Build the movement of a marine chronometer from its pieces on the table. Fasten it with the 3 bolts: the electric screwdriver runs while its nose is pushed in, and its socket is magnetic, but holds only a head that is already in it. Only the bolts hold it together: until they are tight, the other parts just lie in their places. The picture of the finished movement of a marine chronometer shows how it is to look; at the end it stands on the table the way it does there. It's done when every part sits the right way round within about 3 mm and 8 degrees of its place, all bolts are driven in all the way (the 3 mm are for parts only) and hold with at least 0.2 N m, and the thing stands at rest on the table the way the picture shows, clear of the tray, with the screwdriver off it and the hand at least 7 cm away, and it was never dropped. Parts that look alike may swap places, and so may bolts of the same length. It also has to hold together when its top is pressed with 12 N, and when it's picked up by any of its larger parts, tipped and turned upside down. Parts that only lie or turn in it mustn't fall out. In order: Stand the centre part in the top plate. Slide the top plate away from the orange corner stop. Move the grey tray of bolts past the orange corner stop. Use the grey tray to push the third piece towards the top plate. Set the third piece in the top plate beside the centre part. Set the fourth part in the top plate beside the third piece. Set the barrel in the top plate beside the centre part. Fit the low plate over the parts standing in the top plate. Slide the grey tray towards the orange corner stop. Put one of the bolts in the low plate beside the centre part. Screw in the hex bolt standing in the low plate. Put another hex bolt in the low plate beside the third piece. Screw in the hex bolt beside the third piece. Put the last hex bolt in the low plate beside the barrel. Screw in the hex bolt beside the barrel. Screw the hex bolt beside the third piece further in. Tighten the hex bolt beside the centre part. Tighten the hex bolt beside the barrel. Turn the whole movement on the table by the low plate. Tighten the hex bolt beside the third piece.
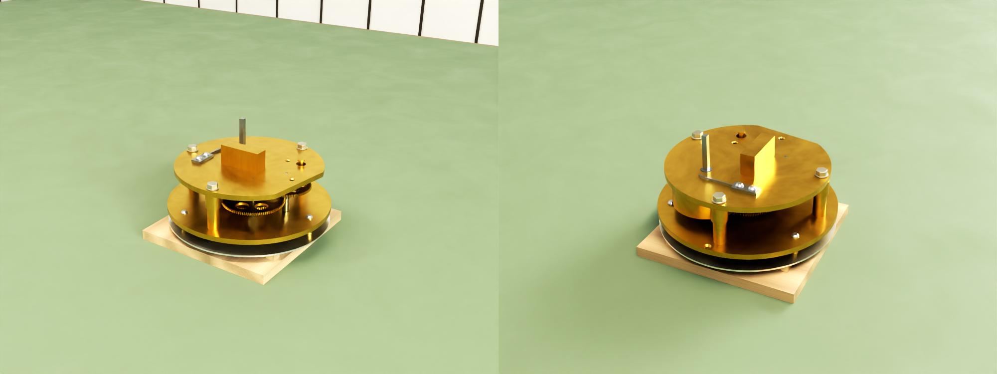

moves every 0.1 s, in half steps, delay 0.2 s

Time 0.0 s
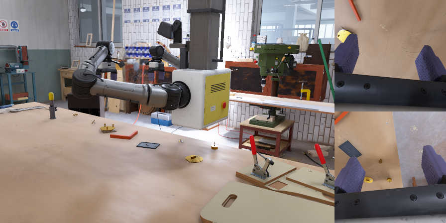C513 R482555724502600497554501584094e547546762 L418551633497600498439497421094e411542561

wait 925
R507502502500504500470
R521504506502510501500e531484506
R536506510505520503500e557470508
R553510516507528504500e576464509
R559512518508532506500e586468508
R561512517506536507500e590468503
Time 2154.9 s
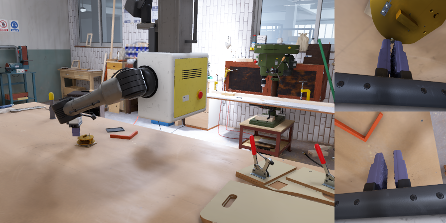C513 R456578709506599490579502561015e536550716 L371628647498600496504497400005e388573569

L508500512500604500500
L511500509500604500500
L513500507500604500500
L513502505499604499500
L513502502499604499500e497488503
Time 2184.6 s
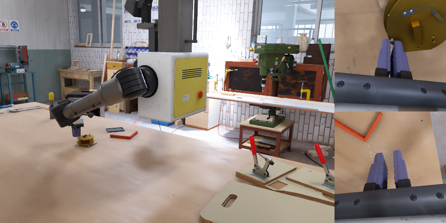C513 R456578709506599490579502561015e536550716 L373628644501600497562497421005e388576566

L498502504500542500500
L497502508500570500507
L498502513499592501500
L500502514499604501500
L502502514500608500500e500482517
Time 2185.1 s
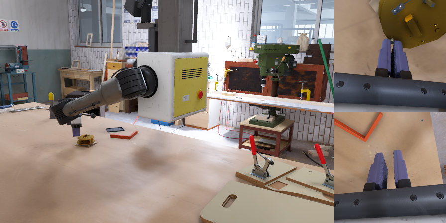C513 R456578709506599490579502561015e536550716 L371628646500600497528497404005e387574567

L504502513500608500500
L505502511500608500500
L508502512500606500500
L511502509500606500500
L513502507500606500500e498488507
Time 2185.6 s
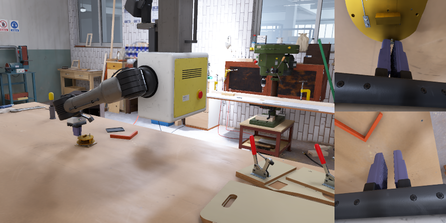C513 R456578709506599490579502561015e536550716 L371628651496600498435496424005e388570572

L513502505500608500500
L513502502500608500500
L513502499500606500500
L513502496500606500500e494490497
L513502493500604500500
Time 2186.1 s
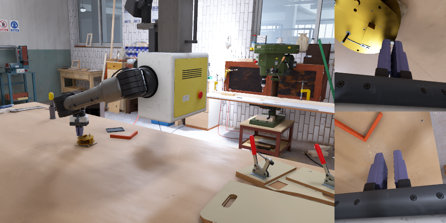C513 R456578709506599490579502561015e536550716 L375628655496600501401496511005e388568573

L510500493499588499500
L507500496499564499515
L503498497500536500505
hold
L500494500
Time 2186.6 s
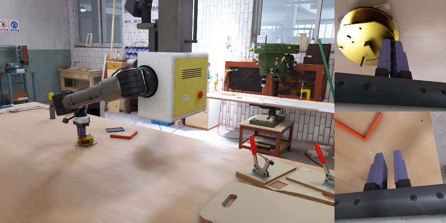C513 R456578709506599490579502561015e536550716 L379628654498600503437497577005e386566572

L500492500
L500494500500500500497
hold
hold
L500500500500500500497
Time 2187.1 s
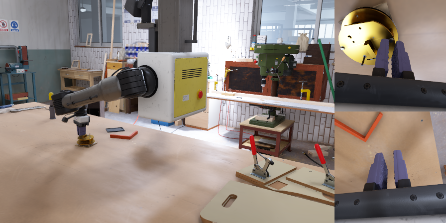C513 R456578709506599490579502561015e536550716 L380627654498600503439496579010e386565572

L500500500500500500497
hold
hold
hold
hold
L500500500500500500497
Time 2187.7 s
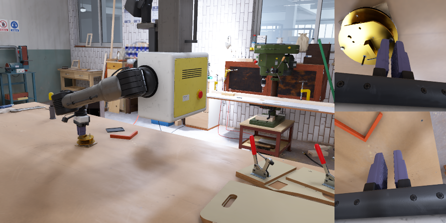C513 R456578709506599490579502561015e536550716 L379627654498600503439496579012e386565572

hold
hold
hold
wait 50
L500500500500486497500
L499500501500464497500
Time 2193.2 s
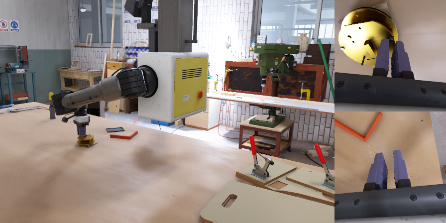C513 R456578709506599490579502561015e536550716 L379627654498600503439496579009e386565572

L496500504499436499500e501502504
L493500507500412500500
L489500505500398500500
R500498500 L486502502500392500500
L486502500500392500500e504504502
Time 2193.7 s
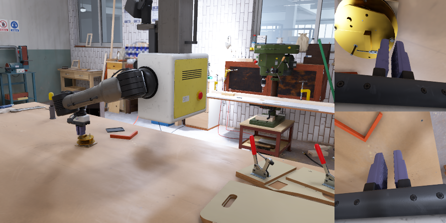C513 R456578709506599490579502561015e536551716 L377627655498600502407497537009e386566572

L487500498500392500500
L487498495500392500500
L487500493500392500500
L490500490500392500500e496508490
L492502488500392500500
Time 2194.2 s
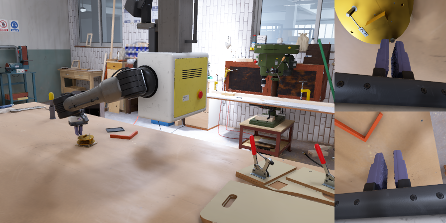C513 R456578709506599490579502561015e536550716 L372627653497600500413497451009e387568572

L493500487500392500500
L498498486500392500500
L500498486500392500500e498510486
L502500487500394500500
L502502487500406500500
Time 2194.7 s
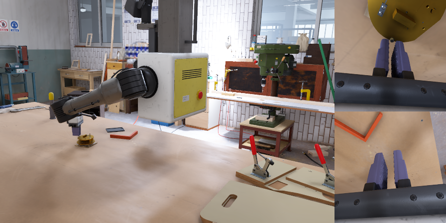C513 R456578709506599490579502561015e536550716 L371627647498600498494497400009e387572569

L505502490500426500500
L504502496500454500500
L503504500
L501504501500496500500
L500504500
